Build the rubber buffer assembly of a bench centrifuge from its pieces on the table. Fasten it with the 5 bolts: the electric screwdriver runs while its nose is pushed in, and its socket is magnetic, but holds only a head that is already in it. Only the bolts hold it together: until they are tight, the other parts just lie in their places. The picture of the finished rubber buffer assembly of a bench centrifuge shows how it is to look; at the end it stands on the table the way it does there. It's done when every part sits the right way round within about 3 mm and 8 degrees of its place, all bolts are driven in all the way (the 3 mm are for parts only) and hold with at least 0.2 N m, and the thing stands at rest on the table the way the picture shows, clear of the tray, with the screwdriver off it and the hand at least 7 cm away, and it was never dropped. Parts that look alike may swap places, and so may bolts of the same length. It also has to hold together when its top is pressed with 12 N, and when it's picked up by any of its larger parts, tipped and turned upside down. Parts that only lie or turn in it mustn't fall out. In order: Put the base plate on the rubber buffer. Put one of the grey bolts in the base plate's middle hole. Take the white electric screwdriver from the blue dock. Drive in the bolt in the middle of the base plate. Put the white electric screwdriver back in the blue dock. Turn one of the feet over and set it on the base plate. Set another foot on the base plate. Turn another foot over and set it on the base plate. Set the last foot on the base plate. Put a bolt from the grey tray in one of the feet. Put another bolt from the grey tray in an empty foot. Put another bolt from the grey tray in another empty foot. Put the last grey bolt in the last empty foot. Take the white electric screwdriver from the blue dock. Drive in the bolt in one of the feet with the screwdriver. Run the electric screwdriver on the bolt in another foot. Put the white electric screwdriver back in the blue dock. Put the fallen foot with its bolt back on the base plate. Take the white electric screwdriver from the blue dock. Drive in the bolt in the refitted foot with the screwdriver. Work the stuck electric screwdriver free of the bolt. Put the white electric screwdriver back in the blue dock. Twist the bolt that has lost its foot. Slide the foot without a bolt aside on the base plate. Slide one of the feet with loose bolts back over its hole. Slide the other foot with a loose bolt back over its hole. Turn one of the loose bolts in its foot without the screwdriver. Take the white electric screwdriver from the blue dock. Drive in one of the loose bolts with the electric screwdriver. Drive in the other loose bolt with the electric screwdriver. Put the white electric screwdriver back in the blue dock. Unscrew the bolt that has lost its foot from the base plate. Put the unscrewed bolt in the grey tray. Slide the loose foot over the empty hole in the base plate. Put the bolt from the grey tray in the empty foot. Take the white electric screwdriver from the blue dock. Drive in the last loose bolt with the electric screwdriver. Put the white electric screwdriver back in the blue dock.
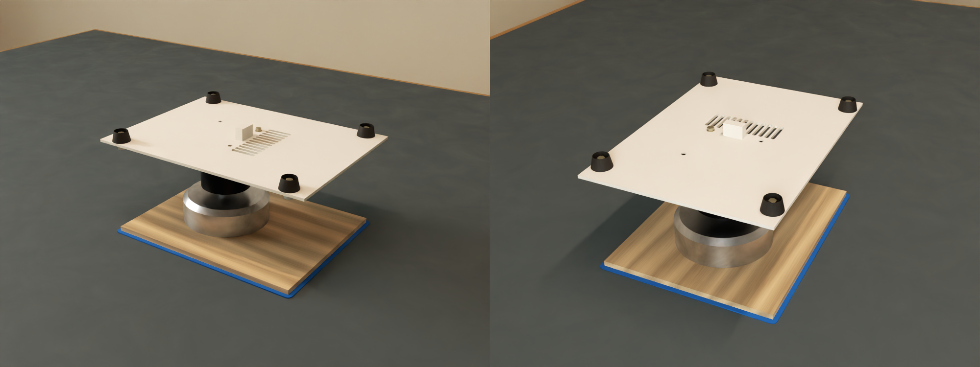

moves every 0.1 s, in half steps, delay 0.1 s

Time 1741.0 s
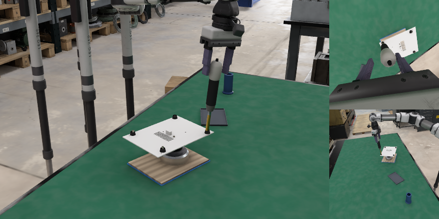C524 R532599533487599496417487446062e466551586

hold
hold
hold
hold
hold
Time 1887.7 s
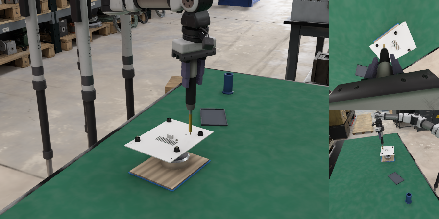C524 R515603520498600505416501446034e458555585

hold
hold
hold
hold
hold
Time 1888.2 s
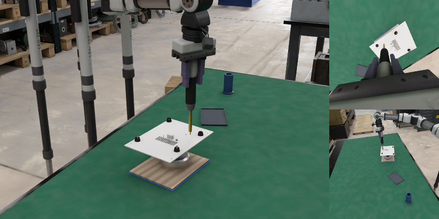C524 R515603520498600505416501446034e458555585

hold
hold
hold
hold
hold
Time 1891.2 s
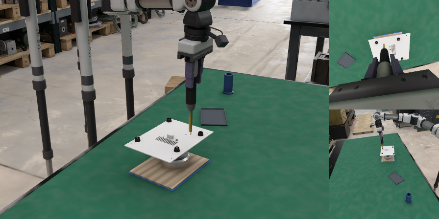C524 R516603520495600503452500412034e458555585

R500498503500466500500
R500498503500466500500
R502498501500466500500
R500498500500466500500
R500498500499466502500
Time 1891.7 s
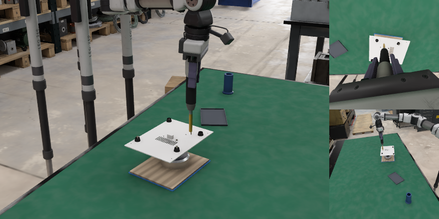C524 R517603521495600501480500402034e457555585

R499496502499466502500
R499496504500466500500
R499498504500466500500
R499500502500466500500
R500498503500466500500
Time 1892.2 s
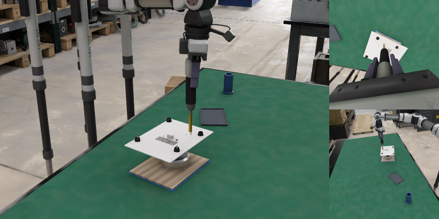C524 R517603521494600499509500400034e456555585

R500496503500466500500
R500496503500466500500
R499496502500466500500
R499498502500468500500
R499498502500470500500
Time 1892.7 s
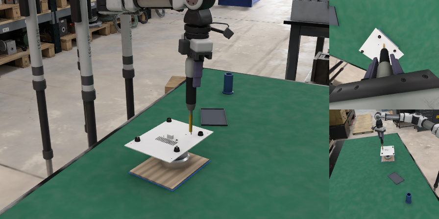C524 R517603522495600498538500407034e454555585

R499498502502472501500
R500496500500476500500
R500496500500484500500
R500498500500492500500
R499498502
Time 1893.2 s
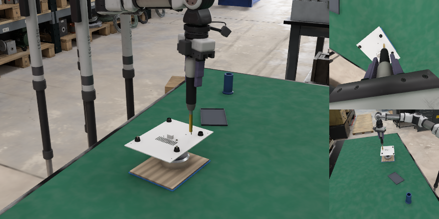C524 R516603522495600497553500415034e453555585

hold
hold
hold
hold
hold
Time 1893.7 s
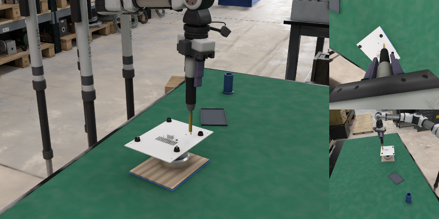C524 R516603522495600497554500416034e453555585

hold
hold
hold
hold
hold
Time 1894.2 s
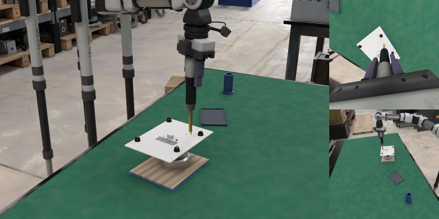C524 R516603522495600497554500416034e453555585

hold
hold
hold
hold
hold
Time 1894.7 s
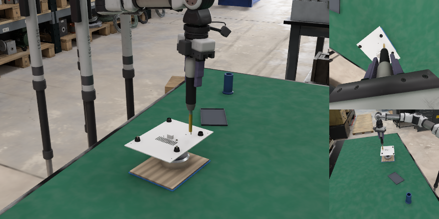C524 R516603522495600497554500416034e453555585

hold
hold
hold
hold
hold
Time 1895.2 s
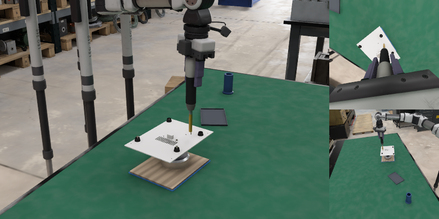C524 R516603522495600497554500416034e453555585

hold
hold
hold
hold
hold
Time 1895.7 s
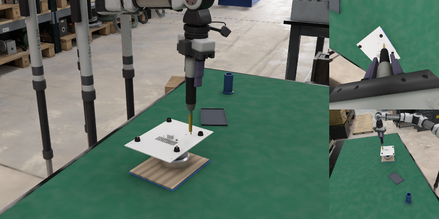C524 R516603522495600497554500416034e453555585

hold
hold
hold
hold
hold
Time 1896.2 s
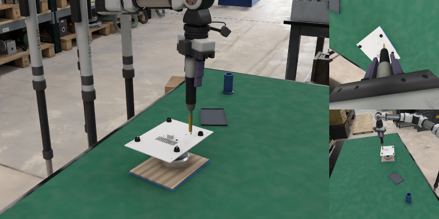C524 R516603522495600497554500416034e453555585

hold
hold
hold
hold
hold
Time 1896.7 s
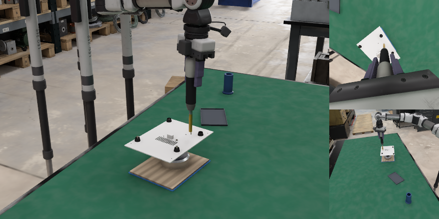C524 R516603522495600497554500416034e453555585

hold
hold
hold
hold
hold
hold
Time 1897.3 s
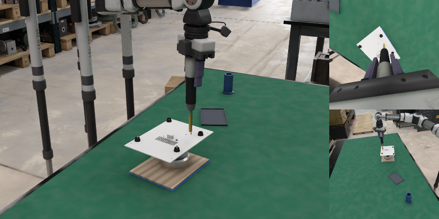C524 R516603522495600497554500416034e453555585

hold
hold
hold
hold
hold
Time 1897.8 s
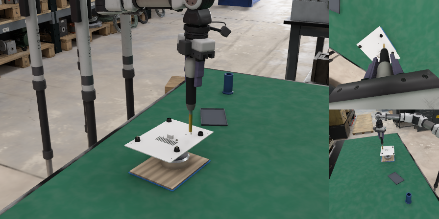C524 R516603522495600497554500416034e453555585

hold
hold
hold
hold
hold
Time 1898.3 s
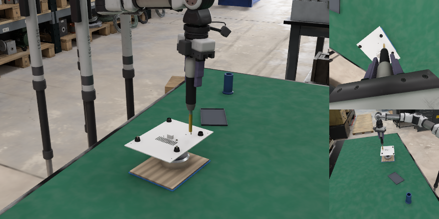C524 R516603522495600497554500416034e453555585

hold
hold
hold
hold
hold
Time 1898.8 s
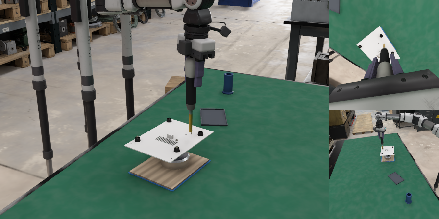C524 R516603522495600497554500416034e453555585

hold
hold
hold
hold
hold
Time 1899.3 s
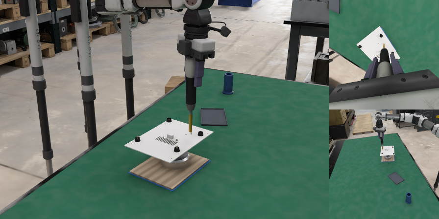C524 R516603522495600497554500416034e453555585

hold
hold
hold
hold
R500498500500504500500
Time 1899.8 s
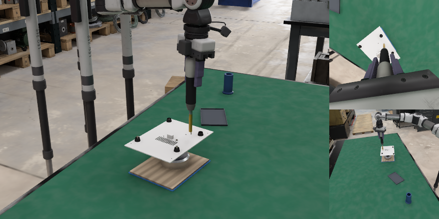C524 R516603522495600497554500416034e453555585

R502498501500508500500
R502498501500516500500
R502498501499524502500
R500498500499530502500
R500498500500532500500
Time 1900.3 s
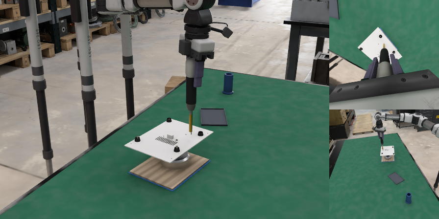C524 R517603522494600498540500408034e454555585

R500498500500534500500
R502498501500534500500
R504498501498534499500
R503498500498534499500
R503498500500534500500
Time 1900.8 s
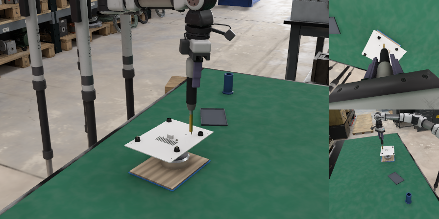C524 R517603522494600499511500401034e455555585

R502498501500534500500
R503498500500534500500
R500498500500534500500
R500498500500534500500
R500498500500534500500
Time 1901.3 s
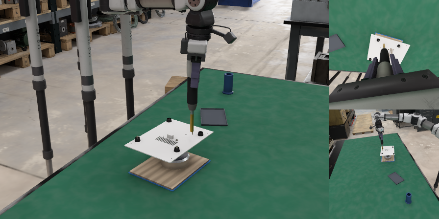C524 R518603522494600501482500402034e457555585

R500498500500534500500
R502498501500534500500
R502500501500534500500
R503498500500534500500
R501498498500534500500
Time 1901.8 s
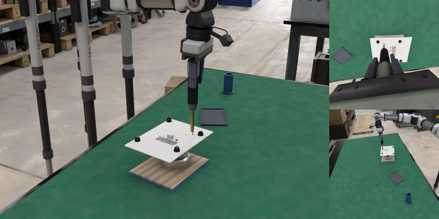C524 R518604522495600503453500412034e458555585

R503498500500534500500
R502500501500534500500
R502498501500534500500
R500498500500534500500
R500498500500534500500
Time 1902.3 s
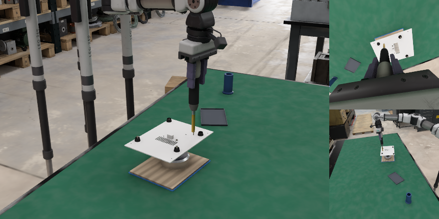C524 R518604522496600504429500429034e459555585

R500498500500530500500
R500498500500526500500
R500498500500520500500
R500498503500512500500
R500498503500506500500
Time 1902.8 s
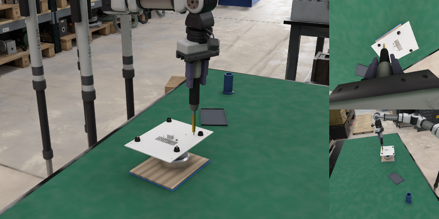C524 R518604522497600505416500445034e459555585

hold
hold
hold
hold
hold
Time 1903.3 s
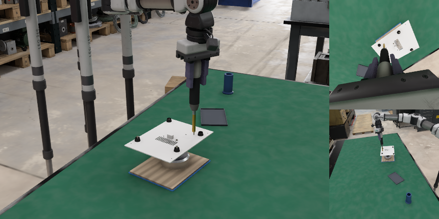C524 R518604522497600505416500446034e458555585

hold
hold
hold
hold
hold
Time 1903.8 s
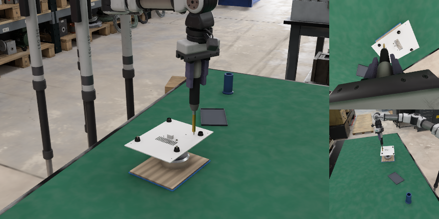C524 R518604522497600505416500446034e458555585

hold
hold
hold
hold
hold
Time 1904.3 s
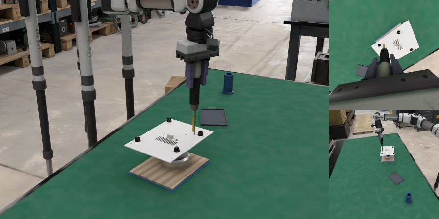C524 R518604522497600505416500446034e458555585

hold
R498500499
hold
R498502499
R500502500
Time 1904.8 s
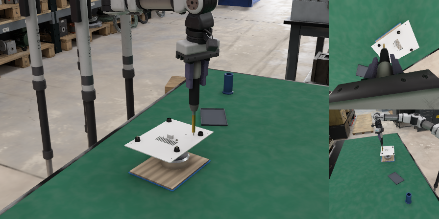C524 R518604522497600505416500446034e458555585

hold
R502500501
R502500501
R500502500
R500502500
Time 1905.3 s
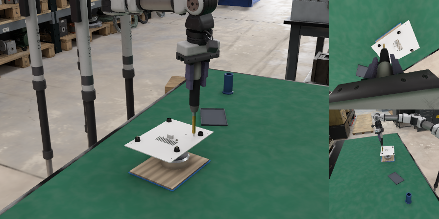C524 R518605522497600505416500446034e458556585

hold
R499500502
R499500502
hold
R500500500
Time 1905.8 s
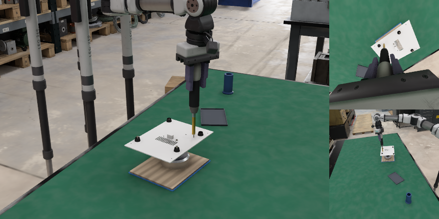C524 R518606522497600505416500446034e458556585

R498500499
R498500499
hold
R500500500
hold
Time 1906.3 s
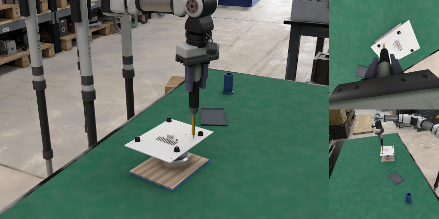C524 R518607522497600505416500446034e458556585

R500502500
R500502500
hold
R500498500
hold
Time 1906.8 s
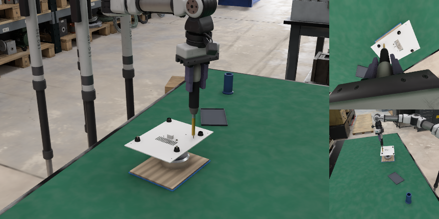C524 R518607522497600505416500446034e458557585

hold
hold
hold
hold
hold
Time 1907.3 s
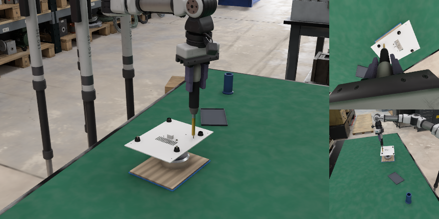C524 R518607522497600505416500446034e458557585

hold
hold
hold
hold
hold
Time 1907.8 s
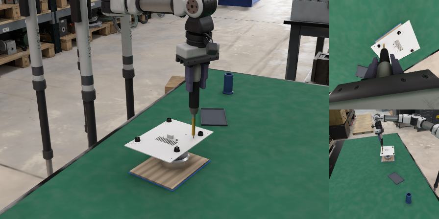C524 R518607522497600505416500446034e458557585

R500500500
hold
R500502500
hold
hold
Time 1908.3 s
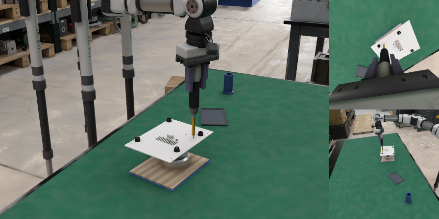C524 R518607522497600505416500446034e458557585

hold
hold
hold
hold
hold
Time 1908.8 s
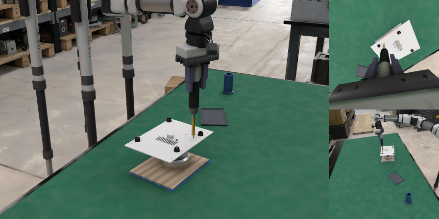C524 R518607522497600505416500446034e458557585

hold
hold
hold
hold
hold
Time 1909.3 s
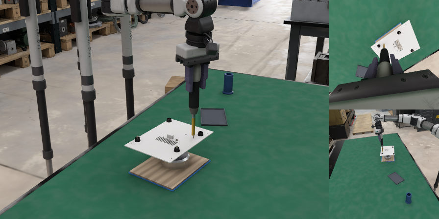C524 R518607522497600505416500446034e458557585

hold
hold
hold
hold
hold
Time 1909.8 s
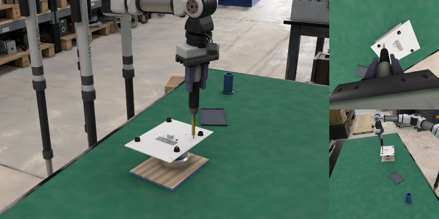C524 R518607522497600505416500446034e458557585

hold
hold
hold
hold
hold
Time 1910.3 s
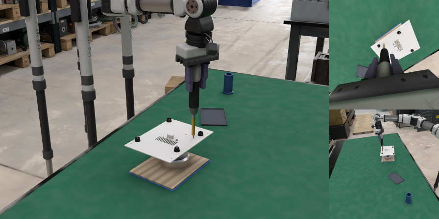C524 R518607522497600505416500446034e458557585

hold
hold
hold
hold
hold
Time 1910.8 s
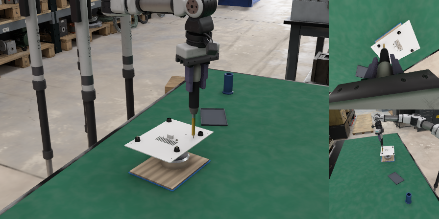C524 R518607522497600505416500446034e458557585

hold
hold
hold
hold
hold
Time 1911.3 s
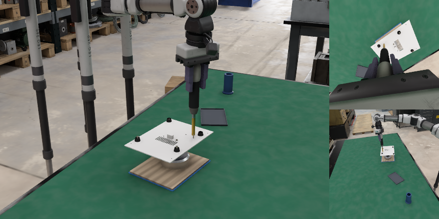C524 R518607522497600505416500446034e458557585

hold
hold
hold
hold
hold
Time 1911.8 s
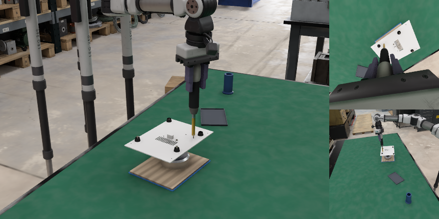C524 R518607522497600505416500446034e458557585

hold
hold
hold
hold
hold
hold
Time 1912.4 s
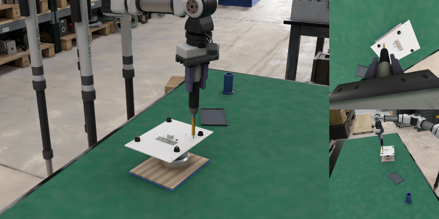C524 R518607522497600505416500446034e458557585

hold
hold
hold
hold
hold
hold
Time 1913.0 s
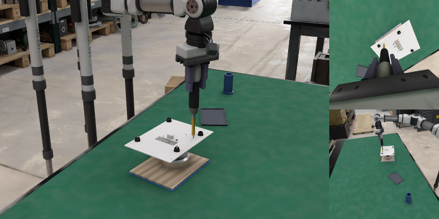C524 R518607522497600505416500446034e458557585

hold
hold
hold
hold
hold
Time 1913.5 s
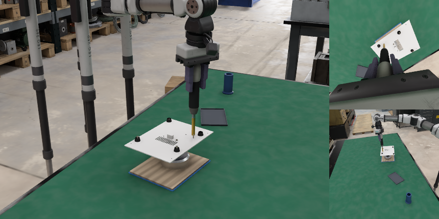C524 R518607522497600505416500446034e458557585

hold
hold
hold
hold
hold
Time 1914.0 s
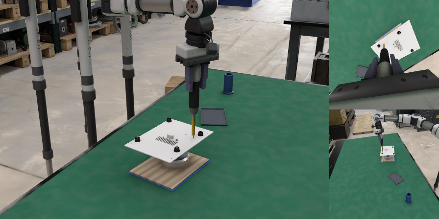C524 R518607522497600505416500446034e458557585

hold
hold
hold
hold
hold
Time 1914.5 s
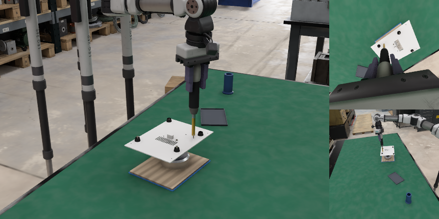C524 R518607522497600505416500446034e458557585

hold
hold
hold
hold
hold
